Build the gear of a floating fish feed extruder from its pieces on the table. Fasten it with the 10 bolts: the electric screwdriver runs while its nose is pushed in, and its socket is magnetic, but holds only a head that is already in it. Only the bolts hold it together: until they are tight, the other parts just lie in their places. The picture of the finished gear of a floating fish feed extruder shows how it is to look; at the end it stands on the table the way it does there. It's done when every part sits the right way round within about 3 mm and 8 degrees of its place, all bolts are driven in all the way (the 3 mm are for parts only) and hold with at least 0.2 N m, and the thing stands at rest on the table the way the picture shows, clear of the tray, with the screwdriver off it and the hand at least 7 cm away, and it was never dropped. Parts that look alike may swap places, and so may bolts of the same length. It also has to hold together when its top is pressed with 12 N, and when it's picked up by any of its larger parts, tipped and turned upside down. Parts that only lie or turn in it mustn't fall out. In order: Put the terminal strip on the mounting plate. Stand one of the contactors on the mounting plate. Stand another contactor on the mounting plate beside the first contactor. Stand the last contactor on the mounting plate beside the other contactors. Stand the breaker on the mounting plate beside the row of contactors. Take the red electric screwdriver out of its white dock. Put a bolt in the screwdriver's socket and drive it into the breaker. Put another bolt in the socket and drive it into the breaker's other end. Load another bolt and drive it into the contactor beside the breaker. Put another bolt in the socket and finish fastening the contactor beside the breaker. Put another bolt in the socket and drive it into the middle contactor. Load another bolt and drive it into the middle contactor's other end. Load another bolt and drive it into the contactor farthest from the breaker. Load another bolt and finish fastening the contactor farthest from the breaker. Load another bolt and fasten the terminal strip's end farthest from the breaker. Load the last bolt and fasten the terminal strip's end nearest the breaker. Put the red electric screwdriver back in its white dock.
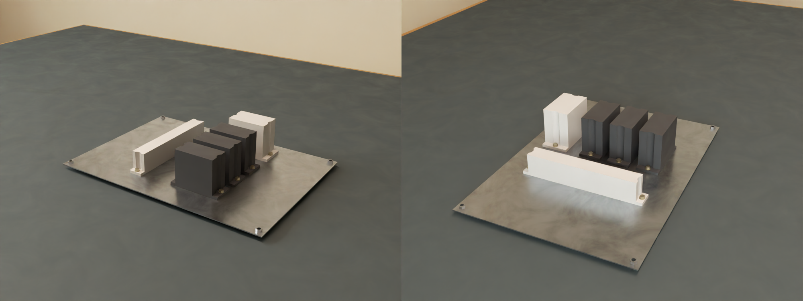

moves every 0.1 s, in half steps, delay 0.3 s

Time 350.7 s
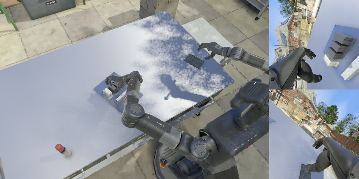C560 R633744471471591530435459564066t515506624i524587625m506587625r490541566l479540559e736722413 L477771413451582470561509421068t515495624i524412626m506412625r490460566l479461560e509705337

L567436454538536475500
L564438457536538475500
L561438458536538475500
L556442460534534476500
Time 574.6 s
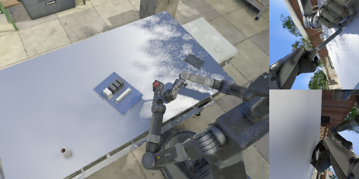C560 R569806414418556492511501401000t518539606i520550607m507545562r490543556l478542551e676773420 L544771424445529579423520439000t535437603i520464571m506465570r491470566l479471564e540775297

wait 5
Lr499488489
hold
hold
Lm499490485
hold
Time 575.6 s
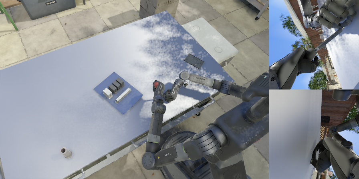C560 R569806414418556492511501401000t518539606i520550607m507545562r490543556l478542551e676773420 L544771424445529579423520439000t535437603i520464571m506465570r491470566l479471564e540775297

Rt501506497i501495497m500500501r500500501 L499492497r498488490
R504500499t501513493i502489493m500499502r500499501l500499501 L491474497
R513494500t502515491i503487491m500500502r500499501 L478454497498498499500
R528478505498504499500t501509494i501494495m500500502r500499502l501499502 L453444501497492503500e473476512
R542458515495512496500t500504498i500500499m500499507r500498506l500499503 L432450506494484506500m500490485
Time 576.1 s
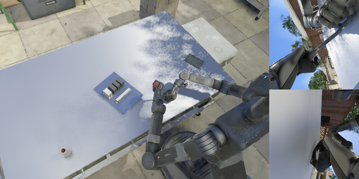C560 R569806414418556492511501401000t518539606i520550607m507545563r490543556l478542551e676773420 L543770424446529579423520439000t535437603i520464571m505465570r491470566l479471564e540775297

R548434525488526492500t500493502i498511501m500500507r500499505l501498506 L411462511491476507500
R549420536479540486500t499492501i497512501m500500506 L399472516488472509500
R547420546476550485500t500492501m500500504r500500502l500499504 L395480516488470511500
R546432550474552483500r500500502l500500502 L395480516490470511500m501490485
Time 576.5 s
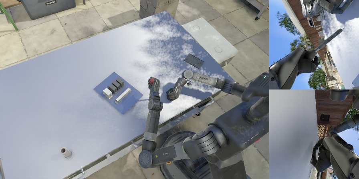C560 R575801416419558495505499400000t518541605i520551606m507544568r490541561l478540554e681773421 L532761424439529574427516434000t535437603i520464571m505465570r491470566l479471564e535770299

R549448553474552483500r500500502 L394482518490470511500
R552464556474552483500r500500502 L394482518490470511500
R555480560474552483500 L393482520488468511500
R556490564474552483500r500499501e561474507 L393482520488468511500
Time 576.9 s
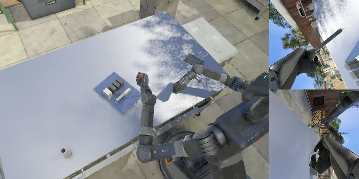C560 R584787426427567511472484405005t518532607i518562608m507544574r490541564l479539559e695770425 L510757427424529558441506420000t535437603i520464571m506465570r491470566l479471564e532767306

R553496561474552483500 L393482520488470511500
R550496558474552483500 L393484520489470513500
R545496552474552483500 L394484518489470513500l500488483
R542496551474554483500 L394486518490470511500m500490485
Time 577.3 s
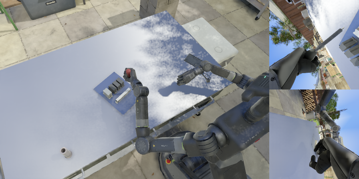C560 R596785439442578521439475425006t518532607i518562608m507544574r490540566l479539559e708765426 L488754431412526539459496409000t535437603i520464571m506465570r491470566l479471564e530764317

R539496547474554483500 L392484517490468511500
R535496544474554483500 L394488518490470511500
R534496542476552483500 L408506514490474509500
R531496538476554483500 L431528510491480507500
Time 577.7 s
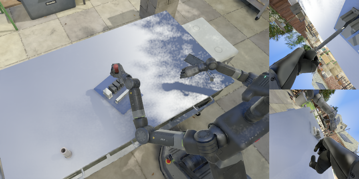C560 R605785449460588524414473457006t518532607i518562608m507544574r490540566l479539559e716761427 L466752434404520518479487403000t535437603i520464571m506465570r491470566l479471564e530759330

R532496537476554485500 L468554501494488504500l499488483
R531496538477556488500 L496564494
R534496542481556489500 L509562493r499488490
R534496542481558489500 L509546493
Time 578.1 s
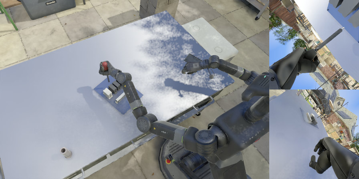C560 R612785458479596519402480495006t518532607i518562608m507544574r490540566l479539559e718758428 L449755436401515500497480402000t535437603i520464571m506465570r491470566l479471564e532752345

R534496542482558492500 L508524496m499490485
R535498544485558495500
R539498545486560497500
R541498546488560498500 Ll498488483
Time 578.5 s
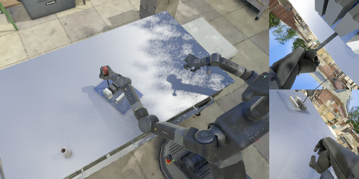C560 R619785465492599511407489535006t518532607i518562608m507544574r490540566l479539559e718758428 L449766435401514499498479402000t535437603i520464571m506465570r491470566l479471564e534756345

R543498547490560499500
R546498550494560500500 Lm500490485
R549496553497560501500
R550498556499560504500
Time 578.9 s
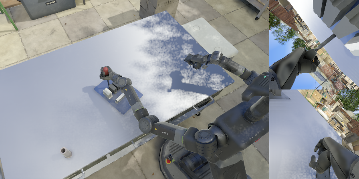C560 R627785474497600503428496570006t518532607i518562608m507544574r490540566l479539559e717758428 L450766435401514499498480402000t535437603i520464571m505465570r491470566l479471564e535757345

R552500556499562504500
R552504556499562504500 Ll499488483
R552508556501560503500
R550518556501560503500
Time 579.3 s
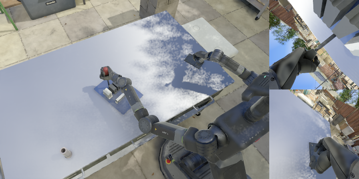C560 R637785485496600501463497593006t518532607i518562608m507544574r490540566l479539559e717759428 L450766435401514499498480402000t535437603i520464571m505465570r491470566l478471564e535757345

R551534554501560503500
R546544550501556503500e475512500
R539544541501548503500
R529536531501538503500 Lr498488490
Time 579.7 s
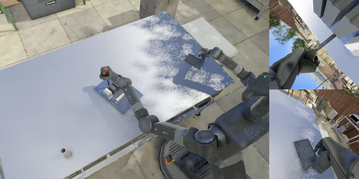C560 R647788496494600503504497600006t518532607i518562608m507544574r490540566l479539559e714761428 L450766435401514499498480402000t535437603i520464571m505465570r491470566l479471564e535757345

R517520517502522501500 Lm501490485
hold
hold
Lm500490485
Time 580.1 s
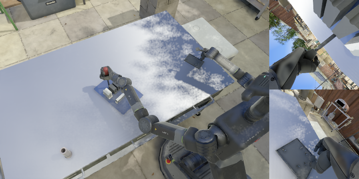C560 R654796504493600505534498594006t518532607i518562608m507544574r490540566l479539559e709763428 L450766435401514499498479402000t535437603i520464571m505465570r491470566l479471564e535757345

hold
hold
hold
hold
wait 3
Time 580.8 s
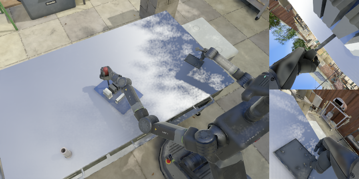C560 R654797504494600505535497593006t518532607i518562608m507544574r490540566l479539559e708763428 L450766435401514499498479402000t535437603i520464571m506465570r491470566l479471564e535757345

hold
hold
Lr499488490
Ll500488483
hold
hold
Ll499488483
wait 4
Li501493485m499490485
hold
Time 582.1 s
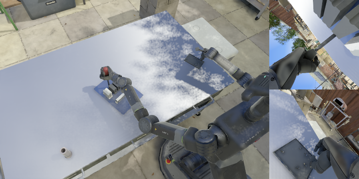C560 R654797504494600505535497593006t518532607i518562608m507544574r490540566l479539559e708763428 L450766435401514499498479402000t535437603i520464571m506465570r491470566l479471564e535757345

hold
Lm500490485
hold
hold
hold
Ll498488483
hold
hold
hold
hold
Ll499488483
Lr498488490
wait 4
Lm501490485
hold
hold
Lm500490485
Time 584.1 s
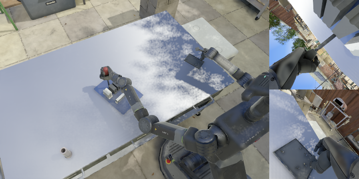C560 R654797504494600505535497593006t518532607i518562608m507544574r490540566l479539559e708763428 L450766435401514499498479402000t535437603i520464571m505465570r491470566l479471564e535757345

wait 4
Lr499488490
hold
hold
hold
L503498497l500488483
L506500496
L506502496
L504502495l499488483
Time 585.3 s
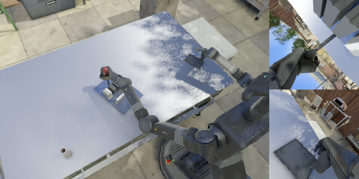C560 R654797504494600505535497593006t518532607i518562608m507544574r490540566l479539559e708763428 L450766435401514499498479402000t535437603i520464571m506465570r491470566l479471564e535757345

L504502495
L503502497
hold
L501500498
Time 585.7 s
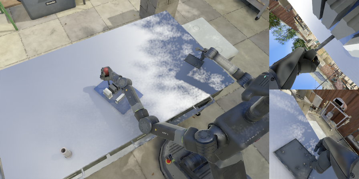C560 R654797504494600505535497593006t518532607i518562608m507544574r490540566l479539559e708763428 L450767434401514499498480402000t535437603i520464571m506465570r491470566l479471564e535758344

L500498500
L498500499
hold
L502498494
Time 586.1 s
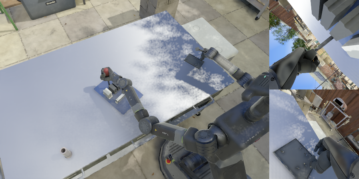C560 R654797504494600505535497593006t518532607i518562608m507544574r490540566l479539559e708763428 L451768434401514499498480402000t535437603i520464571m506465570r491470566l479471564e535758344

Lm499490485
L506498496502500501500
hold
L504500501m500490485l498488483
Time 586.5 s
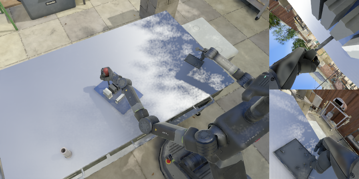C560 R654797504494600505535497593006t518532607i518562608m507544574r490540566l479539559e708763428 L450768434401515499498480402000t535437603i520464571m506465570r491470566l479471564e535758344

L499500502
L495500502i502493485
L494500498
L498500493l499488483
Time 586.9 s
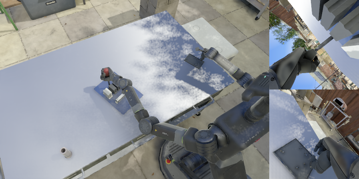C560 R654797504494600505535497593006t518532607i518562608m507544574r490540566l479539559e708763428 L451768434401514499498480402000t535437603i520464571m505465570r491470566l479471564e535758344

hold
L503500492
L506500496
L506500500
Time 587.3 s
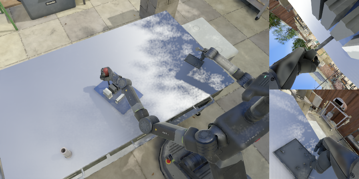C560 R654797504494600505535497593006t518532607i518562608m507544574r490540566l479539559e708763428 L450768434401515499498480402000t535437603i520464571m505465570r491470566l478471564e535758344

L503500503
L499500504
L500500500m501490485
L501500496i501493485
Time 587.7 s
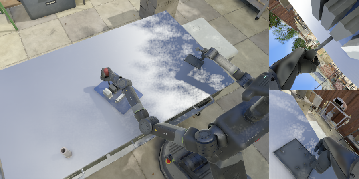C560 R654797504494600505535497593006t518532607i518562608m507544574r490540566l479539559e708763428 L451768434401515499498481402000t535437603i520464571m505465570r491470566l478471564e535758344

hold
hold
L501500496m500490485
hold
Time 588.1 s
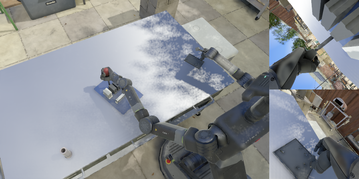C560 R654797504494600505535497593006t518532607i518562608m507544574r490540566l479539559e708763428 L451768434401515499498480402000t535437603i520464571m506465570r491470566l478471564e535758344

Ll500488483
hold
hold
Ll499488483
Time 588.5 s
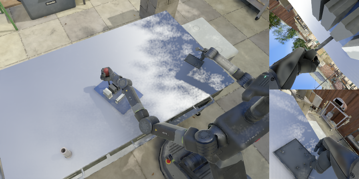C560 R654797504494600505535497593006t518532607i518562608m507544574r490540566l479539559e708763428 L451768434401515499498480402000t535437603i520464571m506465570r491470566l478471564e535758344

hold
hold
hold
hold
hold
Lr498488490
hold
hold
hold
hold
hold
Li501493484
hold
hold
Lm499490485
hold
hold
hold
Lm500490485l498488483
Lr499488490
hold
hold
hold
Ll499488483
Lm501490485
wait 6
Ll500488483
hold
hold
hold
Lm500490485l499488483
hold
hold
hold
hold
L499498496
L499494496
L499494496
L499496496
